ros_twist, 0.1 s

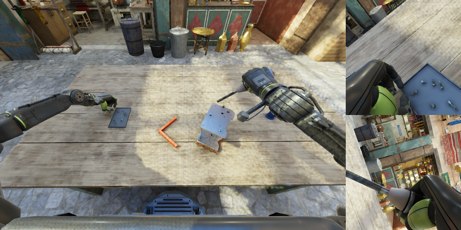R 516 -306 263, 65 -39 -65, 75 44 49, 0, tips 15 41 122, 21 47 124, 5 48 122, -12 47 122, -27 88 110. L 592 350 31, 1 -16 -99, -96 26 -5, 4, tips 17 -33 106, 18 -62 108, 6 -43 74, -10 -40 66, -21 -39 59. Base. Head 0 50. Camera 100 0 568, 64 0 -77, 0 -100 0

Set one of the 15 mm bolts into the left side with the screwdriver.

right_twist: {linear: {x: -0.057, y: 0.182, z: -0.065}, angular: {x: 0.49, y: -0.03, z: -0.27}}
right_gripper: {position: 0.000}
right_thumb: {thumb_x: 0.000, thumb_y: 0.000, thumb_z: 0.000}
right_index: {index_x: 0.000, index_y: 0.000, index_z: 0.000}
right_middle: {middle_x: 0.000, middle_y: 0.000, middle_z: 0.000}
right_ring: {ring_x: 0.000, ring_y: 0.000, ring_z: 0.000}
right_little: {little_x: 0.000, little_y: 0.000, little_z: 0.000}
left_twist: {linear: {x: 0.001, y: -0.009, z: -0.033}, angular: {x: 0.00, y: 0.00, z: 0.00}}
left_gripper: {position: 0.002}
left_thumb: {thumb_x: 0.000, thumb_y: 0.000, thumb_z: -0.010}
left_index: {index_x: 0.000, index_y: -0.010, index_z: -0.010}
left_middle: {middle_x: 0.001, middle_y: -0.009, middle_z: -0.012}
left_ring: {ring_x: 0.000, ring_y: 0.000, ring_z: -0.011}
left_little: {little_x: 0.000, little_y: 0.000, little_z: 0.000}
cmd_vel: {linear: {x: 0.000, y: 0.000}, angular: {z: 0.00}}
head: {pan: 0.00, tilt: 0.00}
